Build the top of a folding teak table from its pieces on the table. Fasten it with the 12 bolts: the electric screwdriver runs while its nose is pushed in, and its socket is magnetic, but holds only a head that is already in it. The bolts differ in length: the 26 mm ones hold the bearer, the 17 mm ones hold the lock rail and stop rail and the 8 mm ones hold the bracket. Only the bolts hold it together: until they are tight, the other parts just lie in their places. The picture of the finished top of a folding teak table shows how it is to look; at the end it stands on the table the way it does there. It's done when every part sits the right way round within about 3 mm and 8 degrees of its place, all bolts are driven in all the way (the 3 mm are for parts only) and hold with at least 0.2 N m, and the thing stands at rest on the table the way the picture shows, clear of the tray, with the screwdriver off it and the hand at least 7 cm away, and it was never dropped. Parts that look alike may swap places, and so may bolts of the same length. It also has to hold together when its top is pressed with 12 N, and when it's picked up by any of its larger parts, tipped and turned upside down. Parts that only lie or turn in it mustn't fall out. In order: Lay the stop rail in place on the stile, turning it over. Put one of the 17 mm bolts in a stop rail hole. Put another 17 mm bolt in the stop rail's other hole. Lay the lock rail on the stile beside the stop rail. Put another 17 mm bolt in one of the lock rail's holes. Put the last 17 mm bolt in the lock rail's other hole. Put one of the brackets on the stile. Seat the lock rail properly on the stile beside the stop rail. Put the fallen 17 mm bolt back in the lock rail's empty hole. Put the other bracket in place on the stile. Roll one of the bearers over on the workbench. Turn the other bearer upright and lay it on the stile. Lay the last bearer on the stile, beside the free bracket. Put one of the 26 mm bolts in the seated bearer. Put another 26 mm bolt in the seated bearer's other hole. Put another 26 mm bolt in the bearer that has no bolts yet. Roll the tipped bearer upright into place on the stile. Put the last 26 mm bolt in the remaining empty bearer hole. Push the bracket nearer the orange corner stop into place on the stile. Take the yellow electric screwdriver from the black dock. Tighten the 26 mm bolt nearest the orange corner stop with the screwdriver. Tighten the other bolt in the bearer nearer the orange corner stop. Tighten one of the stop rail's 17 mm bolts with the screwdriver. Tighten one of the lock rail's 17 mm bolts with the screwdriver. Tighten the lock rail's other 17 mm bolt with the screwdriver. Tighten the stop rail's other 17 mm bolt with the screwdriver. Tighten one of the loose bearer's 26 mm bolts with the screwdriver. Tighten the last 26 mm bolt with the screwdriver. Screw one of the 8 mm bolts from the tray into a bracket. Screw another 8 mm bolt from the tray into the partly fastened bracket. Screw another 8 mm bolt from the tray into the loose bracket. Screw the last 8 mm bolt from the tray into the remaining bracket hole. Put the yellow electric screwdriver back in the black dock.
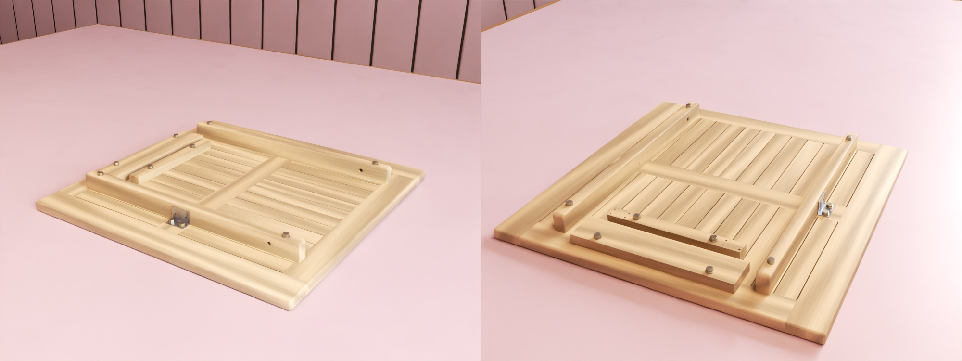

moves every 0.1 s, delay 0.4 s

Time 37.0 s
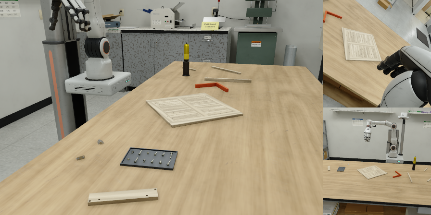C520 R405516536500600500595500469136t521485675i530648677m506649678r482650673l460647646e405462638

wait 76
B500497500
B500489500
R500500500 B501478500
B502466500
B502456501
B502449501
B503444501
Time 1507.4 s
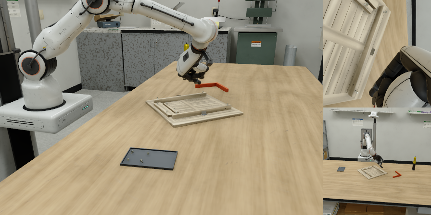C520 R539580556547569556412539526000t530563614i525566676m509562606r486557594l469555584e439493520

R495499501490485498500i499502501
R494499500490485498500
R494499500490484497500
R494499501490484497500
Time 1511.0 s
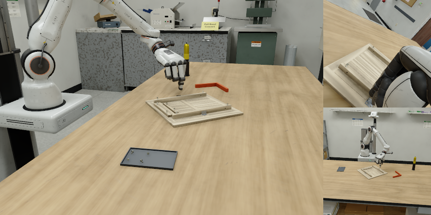C520 R518587554519597486558477422000t530562614i525565676m509562606r486557594l469555584e409473545

R498500500498496499500i500501500
hold
hold
Ri500499500
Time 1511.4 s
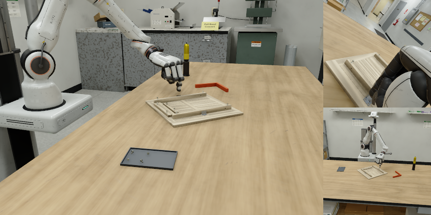C520 R516588555525595480572468438000t530563614i525567677m509562606r486557594l469555584e405471544

Ri500498500
Ri500499500
Ri500501500
R499499499
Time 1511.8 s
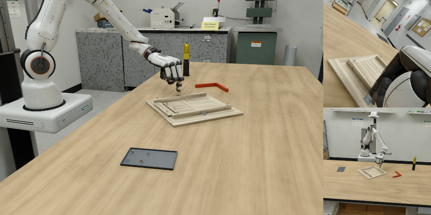C520 R515588555527594479574466442000t530563614i525568677m509562606r486557594l469555584e404471543

hold
hold
hold
Ri499502501
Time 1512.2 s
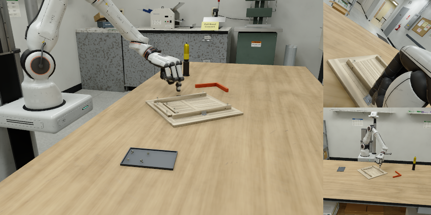C520 R515588555527594479574466442000t530563614i525567677m509562606r486557594l469555584e404471543

hold
hold
hold
hold
hold
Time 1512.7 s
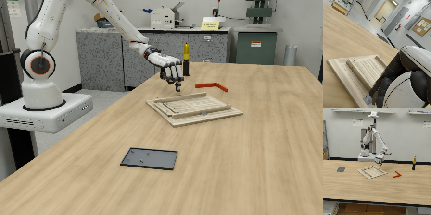C520 R515588555527594479574466442000t530563614i525566676m509562606r486557594l469555584e404471543

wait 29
R499501499
R497506500
R496510500
R497510500
R498508499
R498506498
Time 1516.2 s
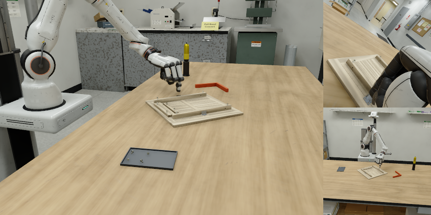C520 R515589554527594479574466442000t530563614i524568677m509562606r486557594l469555584e404471543

R499504498
hold
hold
R499499499
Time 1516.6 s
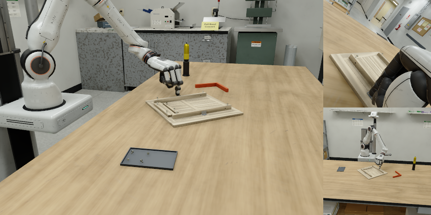C520 R514593555527594479574466442000t530563614i524568677m509562606r486557594l469555584e406472545

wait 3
R499500500
R499502500
R500502499
R500501499
hold
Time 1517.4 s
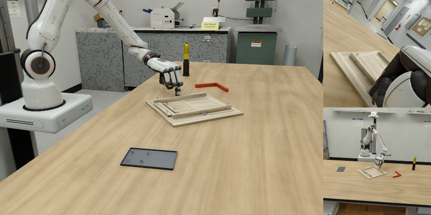C520 R514594554527594479574466442000t530563614i524568677m509562606r486557594l469555584e407472545

R499500500
hold
R499500499
R500501498
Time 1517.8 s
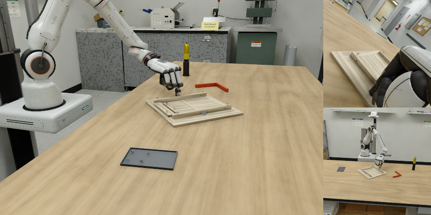C520 R514595554527594479574466442000t530563614i524568677m509562606r486557594l469555584e408472545

R500501497
R500500496
R501500496
R501500496
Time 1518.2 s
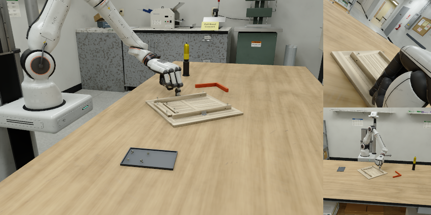C520 R514595554527594479574466442000t530563614i524568677m509562606r486557594l469555584e408473546

R501500496
R501500496
R500499496
R500500496
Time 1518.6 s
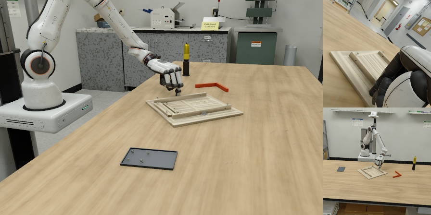C520 R515595553527594479574466442000t530563614i525567677m509562606r486557594l469555584e408472545

R501500496
R501500497
R501500497
R501500496
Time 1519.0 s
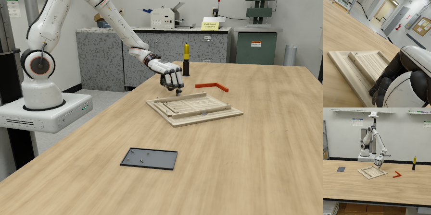C520 R515595552527594479574466442000t530563614i525567677m509562606r486557594l469555584e408472545

R501500496
hold
Ri500502501
hold
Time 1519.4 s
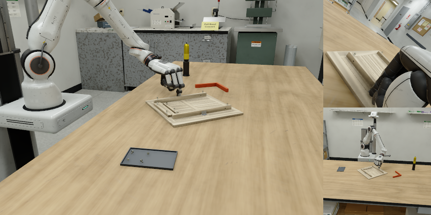C520 R516595551527594479574466442000t530563614i525567676m509562606r486557594l469555584e408472544

Ri500503501
Ri499503501
R500500499i499502501
hold
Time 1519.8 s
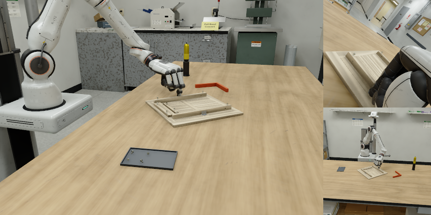C520 R516595550527594479574466442000t530563614i525566676m509562606r486557594l469555584e408472544

hold
Ri500501500
Ri500499500
Ri500501501
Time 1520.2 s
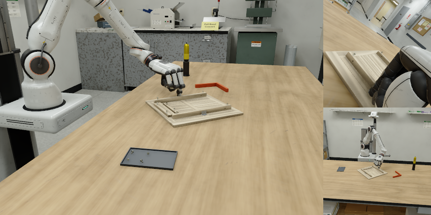C520 R516596550527594479574466442000t530563614i525567676m509562606r486557594l469555584e408472544

R499498500i500498500
R499495501i500501500
R499489501
R499484501
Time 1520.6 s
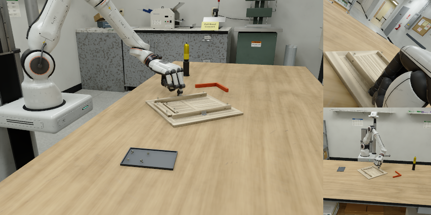C520 R516595550527594479574466442000t530563614i525568676m509562606r486557594l469555584e408472544

R499482501i500499500
R499484501i500498500
R499491500i500499500
hold
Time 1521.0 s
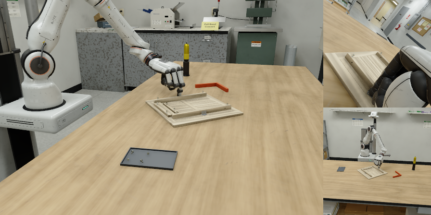C520 R516593550527594479574466442000t530563614i525568676m509562606r486557594l469555584e407472543

hold
Ri500501500
hold
hold
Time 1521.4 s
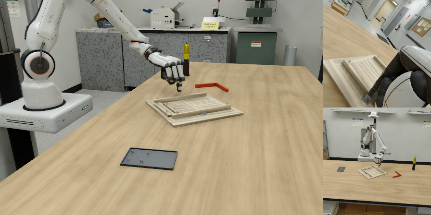C520 R516587551527594479574466442000t530563614i525566676m509562606r486557594l469555584e404470542

hold
hold
hold
hold
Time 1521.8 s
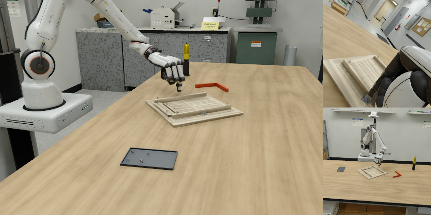C520 R516588551527594479574466442000t530563614i525566676m509562606r486557594l469555584e404470542

hold
hold
hold
hold
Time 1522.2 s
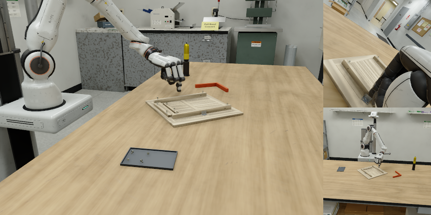C520 R516588551527594479574466442000t530562614i525565676m509562606r486557594l469555584e404470542

hold
hold
hold
hold
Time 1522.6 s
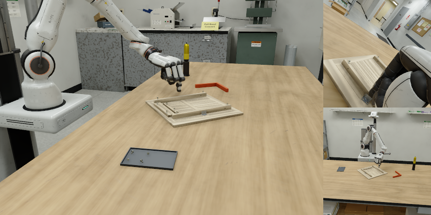C520 R516588551527594479574466442000t530562614i525565676m509562606r486557594l469555584e404470542

hold
hold
hold
hold
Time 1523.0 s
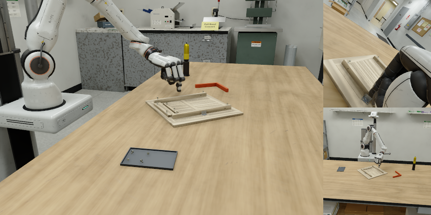C520 R516588551527594479574466442000t530562614i525565676m509562606r486557594l469555584e404470542

hold
hold
hold
hold
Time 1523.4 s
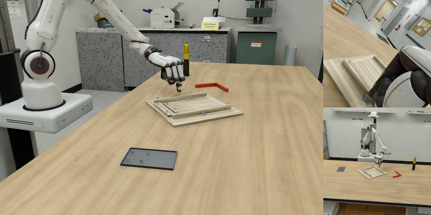C520 R516588551527594479574466442000t530562614i525565676m509562606r486557594l469555584e404470542

hold
hold
hold
hold
